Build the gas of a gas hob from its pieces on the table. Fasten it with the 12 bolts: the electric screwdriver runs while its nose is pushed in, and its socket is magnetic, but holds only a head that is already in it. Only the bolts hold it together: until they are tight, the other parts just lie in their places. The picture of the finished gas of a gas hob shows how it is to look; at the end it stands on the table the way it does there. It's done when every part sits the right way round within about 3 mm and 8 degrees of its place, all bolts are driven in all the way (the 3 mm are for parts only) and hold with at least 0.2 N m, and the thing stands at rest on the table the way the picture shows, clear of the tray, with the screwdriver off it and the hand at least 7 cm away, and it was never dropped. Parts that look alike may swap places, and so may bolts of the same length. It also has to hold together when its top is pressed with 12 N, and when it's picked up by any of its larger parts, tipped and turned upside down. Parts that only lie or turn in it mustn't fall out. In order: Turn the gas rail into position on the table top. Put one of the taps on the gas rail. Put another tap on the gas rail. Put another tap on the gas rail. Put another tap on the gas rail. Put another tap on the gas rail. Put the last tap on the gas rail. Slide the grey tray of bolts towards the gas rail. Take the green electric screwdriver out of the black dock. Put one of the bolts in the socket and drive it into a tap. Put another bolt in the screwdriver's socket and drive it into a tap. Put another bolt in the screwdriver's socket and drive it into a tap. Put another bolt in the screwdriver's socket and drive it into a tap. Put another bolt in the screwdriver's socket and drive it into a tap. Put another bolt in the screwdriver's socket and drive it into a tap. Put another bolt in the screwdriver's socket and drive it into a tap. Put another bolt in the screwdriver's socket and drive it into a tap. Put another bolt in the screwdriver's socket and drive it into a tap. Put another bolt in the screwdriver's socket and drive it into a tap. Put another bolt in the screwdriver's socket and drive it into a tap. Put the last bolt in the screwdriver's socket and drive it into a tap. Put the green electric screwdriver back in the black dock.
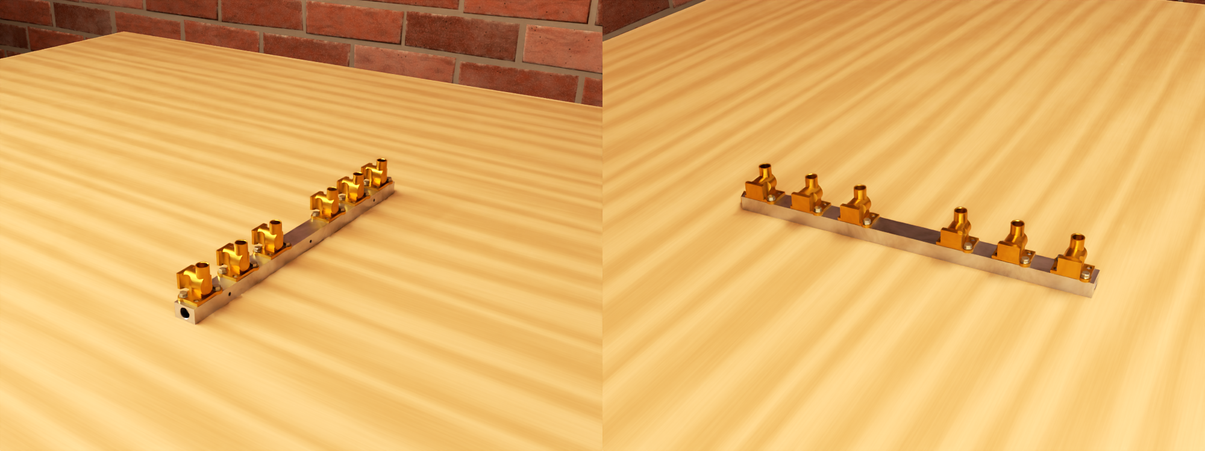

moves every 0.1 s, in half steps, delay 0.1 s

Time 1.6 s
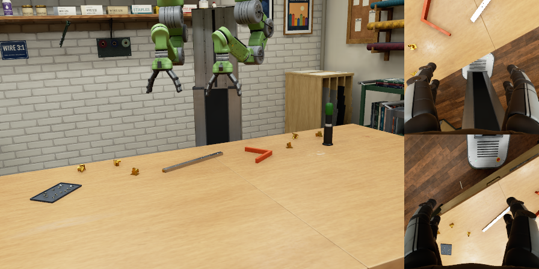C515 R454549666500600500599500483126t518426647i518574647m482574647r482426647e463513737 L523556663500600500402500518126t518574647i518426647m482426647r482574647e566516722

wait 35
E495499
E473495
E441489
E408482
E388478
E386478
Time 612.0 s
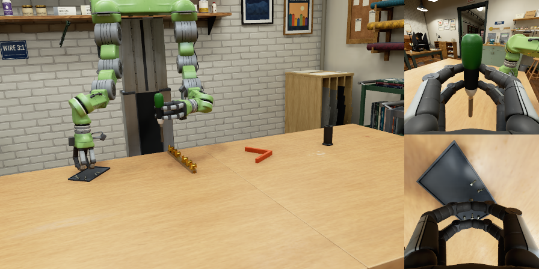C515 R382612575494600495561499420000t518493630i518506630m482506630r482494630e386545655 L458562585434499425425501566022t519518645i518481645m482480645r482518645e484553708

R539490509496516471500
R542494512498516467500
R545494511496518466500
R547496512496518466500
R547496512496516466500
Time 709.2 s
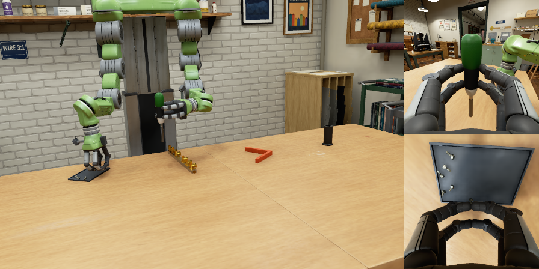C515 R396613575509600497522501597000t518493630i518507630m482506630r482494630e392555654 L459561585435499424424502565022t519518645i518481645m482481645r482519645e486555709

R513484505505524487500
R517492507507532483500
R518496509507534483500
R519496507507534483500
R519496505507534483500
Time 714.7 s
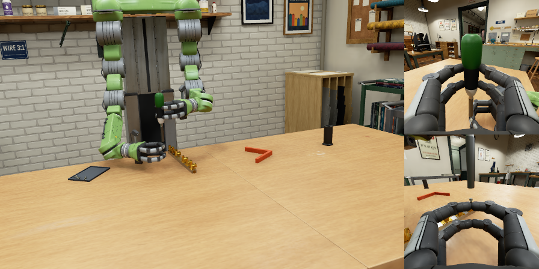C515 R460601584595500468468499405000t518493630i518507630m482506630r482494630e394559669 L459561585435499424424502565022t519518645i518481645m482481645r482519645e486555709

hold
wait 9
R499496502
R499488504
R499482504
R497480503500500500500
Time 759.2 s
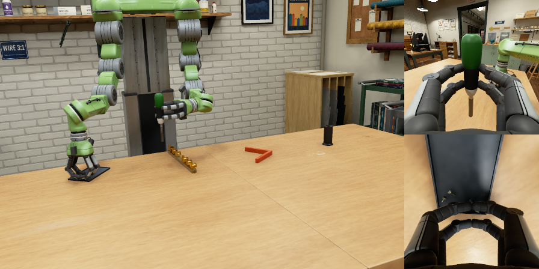C515 R383616564499600494598500482000t518494630i518508630m482505631r482494631e389549645 L458562586435499424424501565021t519518645i518481645m482481645r482518645e486555710

R499494502t500505497i500493496m500491495 Li498543474m498544472r498456470
Ri500492496r500509495 Li498543474m498544472r498456470
Li498543474m498544472r498456470
R501498503 Li498543474m498544472r498456470
Li498543474m498544472r498456470
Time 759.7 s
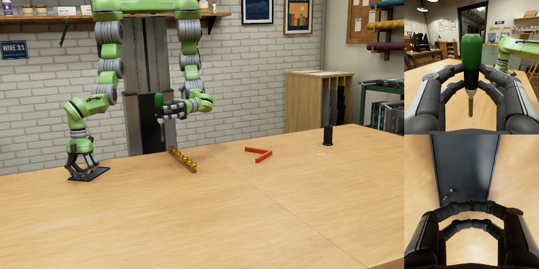C515 R383615564498600495598501482000t518494630i518508630m482505631r482494631e389549645 L458562586435499424424501565021t519518645i518481645m482481645r482518645e486555710

R503488503 Li498543474m498544472r498456470
R505476504499502497500 Li498543474m498544472r498456470
R512474507501508492500 Li498543474m498544472r498456470
R522480509503518482500e496502500 Li498543474m498544472r498456470
R532488512503524475500 Li498543474m498544472r498456470e501496496
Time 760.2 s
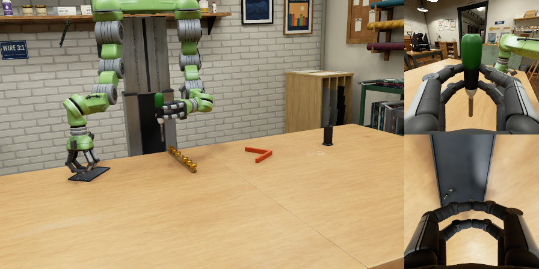C515 R384612565501600495598498479000t518494630i518508630m482505631r482494631e389548646 L458562586435499424424501565021t519518645i518481645m482481645r482518645e486555710

R535492516502524473500e494504509 Li498543474m498544472r498456470
R535494516502524473500 Li498543474m498544472r498456470
R535498516503526471500 Li498543474m498544472r498456470
R536494512502526473500 Li498543474m498544472r498456470
R535498514504524474500 Li498543474m498544472r498456470
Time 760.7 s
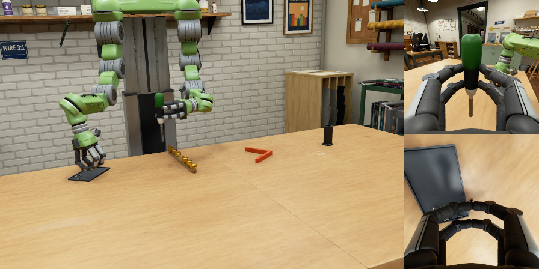C515 R394610568523597494588477458000t518494630i518508630m482505631r482494631e388550649 L458561586435499424424501565021t519518645i518481645m482481645r482518645e486556710

R535498514504524474500 Li498543473m498544472r498456470
R535494514503526471500 Li498543473m498544472r498456470
R535494516503526471500 Li498543474m498544472r498456470
R534496518503524471500 Li498543474m498544472r498456470
R536496518505522472500 Li498543474m498544472r498456470
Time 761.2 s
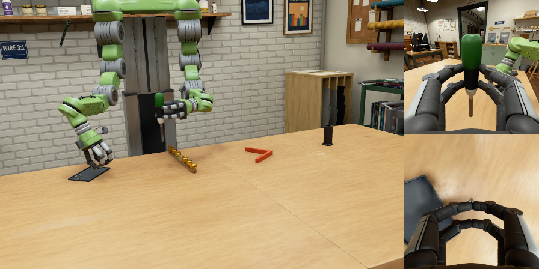C515 R404609571544589489568459439000t518494630i518508630m482505631r482494631e388551654 L458562586435499424424501565021t519518645i518481645m482481645r482518645e486556710

R537494516506522472500 Li498543474m498544472r498456470
R537494516506522472500 Li498543474m498544472r498456470
R537494516507522471500 Li498543474m498544472r498456470
R537496516510520469500 Li498543473m498544472r498456470
R537494515512518470500 Li498543473m498544472r498456470
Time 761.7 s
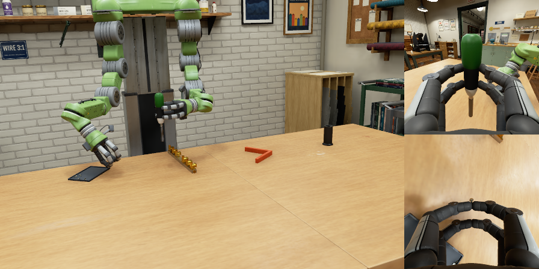C515 R414608575562576483542449425000t518494630i518508630m482505631r482494631e388554661 L458562586435499424424501565021t519518645i518481645m482481645r482518645e486556709

R537496515512518470500 Li498543474m498544472r498456470
R537498516512518470500 Li498543474m498544472r498456470
R537498516514516469500 Li498543474m498544472r498456470
R539496515514514469500 Li498543474m498544472r498456470
R538498517514514469500 Li498543474m498544472r498456470
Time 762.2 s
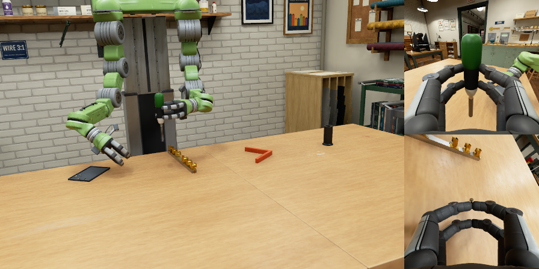C515 R424606578578560479515451414000t518494630i518508630m482505631r482494631e389555666 L458562586435499424424501565021t519518645i518481645m482481645r482518645e486556709

R536498518514512469500 Li498543474m498544472r498456470
R535496516517512468500 Li498543473m498544472r498456470
R535494514517510468500i500493496 Li498543473m498544472r498456470
R537494515517510468500 Li498543474m498544472r498456470
R538496517517510468500 Li498543474m498544472r498456470
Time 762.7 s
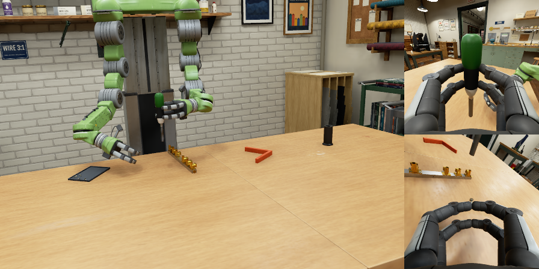C515 R434605582589539477493463407000t518494630i518507630m482505631r482494631e390557669 L458562586435499424424501565021t519518645i518481645m482481645r482518645e486556709

R538498519516510470500 Li498543474m498544472r498456470
R538498517516510470500 Li498543474m498544472r498456470
R539498515517510468500 Li498543474m498544472r498456470
R537496515517510468500 Li498543474m498544472r498456470
R540494513516508470500 Li498543473m498544472r498456470
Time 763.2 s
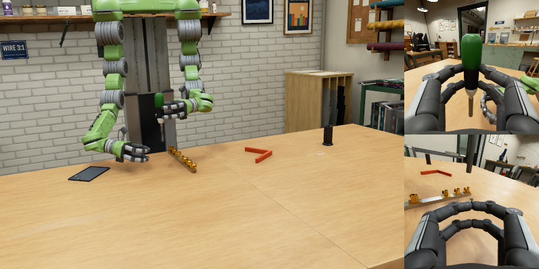C515 R444604585595517473476483404000t518494630i518507630m482505631r482494631e391559671 L458561586435499424424501565021t519518645i518481645m482481645r482518645e486556709

R542494512515508472500 Li498543473m498544472r498456470
R545492507511506478500 Li498543474m498544472r498456470
R543490500506504490500 Li498543474m498544472r498456470
R537488493501502496500 Li498543474m498544472r498456470
R526492493 Li498543474m498544472r498456470
